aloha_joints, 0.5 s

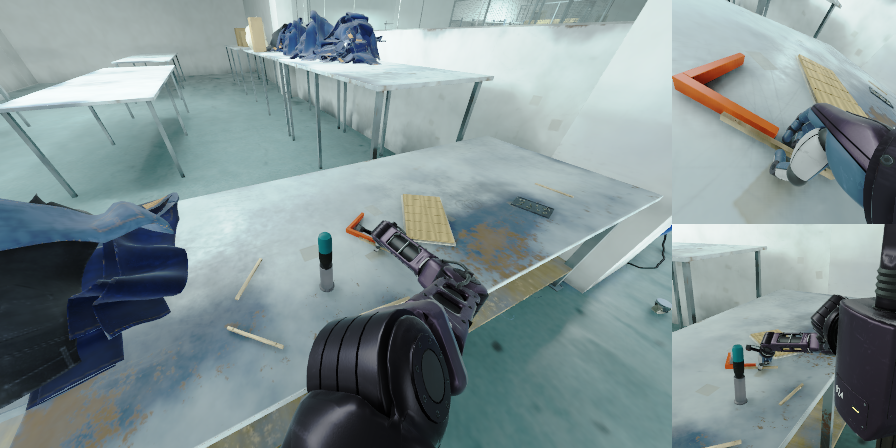R joints -42 46 49 74 25 -55 80, 132 -713 0, 21 -10 -97, -29 -96 3, 6, tips 15 26 91, 15 53 92, 6 36 62, -8 34 55, -18 33 50. Torso joints 636. Base. Head -70 39. Camera 78 -85 609, 26 -73 -63, -94 -33 0
[-0.738, 0.804, 0.860, 1.299, 0.444, -0.952, 1.401, 0.07, 0.015, 0.026, 0.091, 0.015, 0.053, 0.092, 0.006, 0.036, 0.062, -0.008, 0.034, 0.055, -0.018, 0.033, 0.050, 0.636, 0.000, 0.000, 0.000, -1.230, 0.682]

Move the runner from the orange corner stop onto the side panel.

[-0.740, 0.804, 0.863, 1.304, 0.444, -0.955, 1.401, 0.00, 0.015, 0.031, 0.091, 0.016, 0.047, 0.092, 0.006, 0.037, 0.062, -0.008, 0.034, 0.056, -0.018, 0.033, 0.050, 0.636, 0.000, 0.000, 0.000, -1.228, 0.682]
